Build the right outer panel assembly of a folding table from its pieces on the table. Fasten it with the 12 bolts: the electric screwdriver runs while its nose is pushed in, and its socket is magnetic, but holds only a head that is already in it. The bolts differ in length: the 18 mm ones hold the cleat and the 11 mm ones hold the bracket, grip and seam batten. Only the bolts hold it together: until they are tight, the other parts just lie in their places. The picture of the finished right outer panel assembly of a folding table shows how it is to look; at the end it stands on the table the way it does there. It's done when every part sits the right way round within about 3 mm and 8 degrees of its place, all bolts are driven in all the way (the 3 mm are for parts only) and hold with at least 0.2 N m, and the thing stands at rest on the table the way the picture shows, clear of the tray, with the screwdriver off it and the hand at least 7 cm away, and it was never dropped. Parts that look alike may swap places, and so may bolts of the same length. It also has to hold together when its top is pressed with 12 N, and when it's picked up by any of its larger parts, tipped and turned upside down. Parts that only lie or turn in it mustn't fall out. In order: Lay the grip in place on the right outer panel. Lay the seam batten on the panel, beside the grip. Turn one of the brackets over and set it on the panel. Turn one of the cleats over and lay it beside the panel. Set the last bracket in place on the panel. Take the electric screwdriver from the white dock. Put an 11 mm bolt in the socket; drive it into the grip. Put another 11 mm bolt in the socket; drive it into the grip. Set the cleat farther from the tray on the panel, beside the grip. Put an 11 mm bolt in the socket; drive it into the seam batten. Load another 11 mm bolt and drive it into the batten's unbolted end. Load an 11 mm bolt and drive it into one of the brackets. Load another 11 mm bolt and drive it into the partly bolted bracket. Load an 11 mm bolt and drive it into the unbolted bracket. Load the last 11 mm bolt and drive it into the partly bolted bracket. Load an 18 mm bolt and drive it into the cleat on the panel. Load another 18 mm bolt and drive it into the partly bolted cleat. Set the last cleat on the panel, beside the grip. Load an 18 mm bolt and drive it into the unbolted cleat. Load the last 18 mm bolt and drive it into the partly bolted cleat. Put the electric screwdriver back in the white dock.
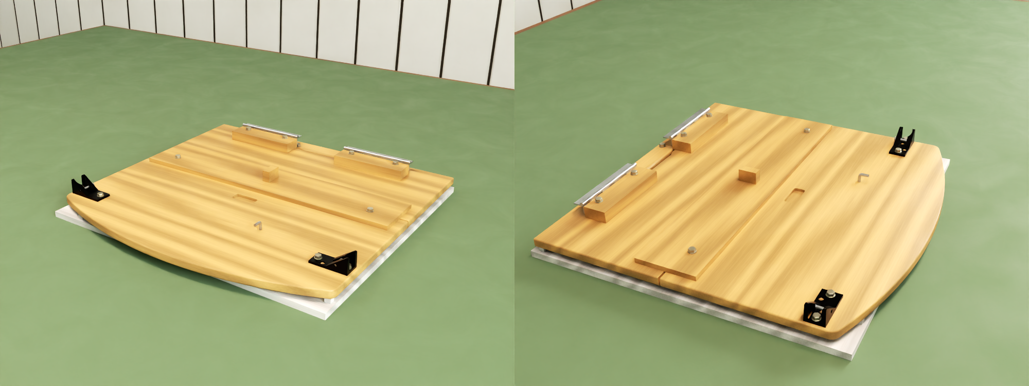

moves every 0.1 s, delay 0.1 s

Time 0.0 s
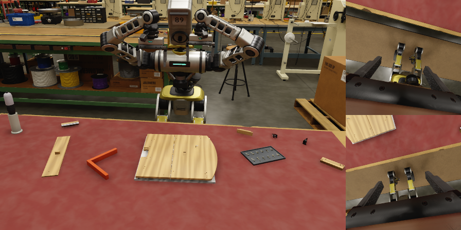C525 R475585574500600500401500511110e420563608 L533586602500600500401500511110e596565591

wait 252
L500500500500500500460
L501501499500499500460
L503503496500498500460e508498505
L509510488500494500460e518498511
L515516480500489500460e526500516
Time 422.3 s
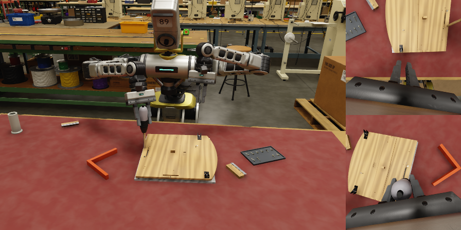C525 R472622495516590461408500462033e408586561 L529612529494598480405500530013e598580561

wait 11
Re500509498
hold
hold
hold
R501506499500498500500
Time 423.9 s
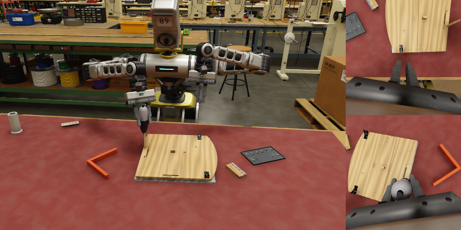C525 R472622495516590461408500462033e408587561 L529612529494598480405500530013e598579561

R501501499500495500500
R500498499500495500500
R500499499
R500499500499499500500
R500497500
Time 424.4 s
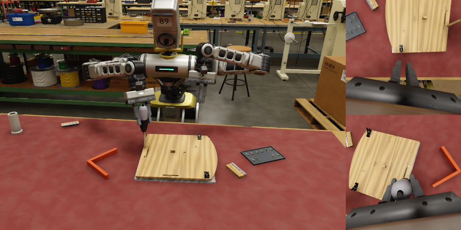C525 R472621495518591462410500457033e408587561 L529612529494598480405500530013e598579561

R500494500
R500492500
R500492500
hold
hold
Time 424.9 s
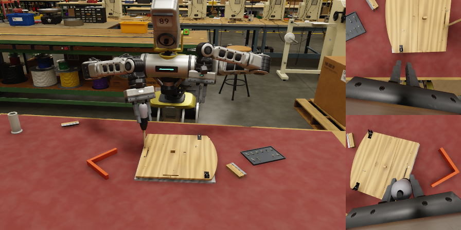C525 R472619495518590461410500456033e408586561 L529612529494598480405500530013e598579561

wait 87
R500497501 L500498500
R500490501 L500493500
R499479501 L499485500
R495471506501502500500 L499476500
R489470515501506500500 L500468500
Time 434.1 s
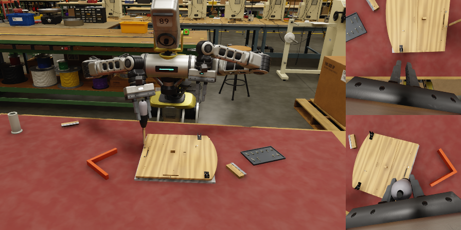C525 R472615495518590461410500456033e409584561 L529609529494598480405500530013e597578561

R481472524500509500500 L500467501
R474475533501511500500 L499472501e493485502
R469478538501513500500 L500481500
R466478541501515501500 L500491499e499489504
R465478541501516501500 L500497499
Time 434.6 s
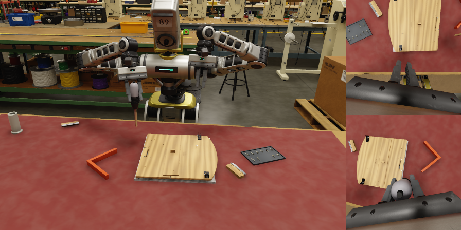C525 R461601509512591460404500472033e399577568 L528595529494598480405500530013e594571561

R466480541501515500500
R468481539500514500500
R469480538500514500500e479487531
R472481535500514500500e482483533
R475484532500512500500e485484532
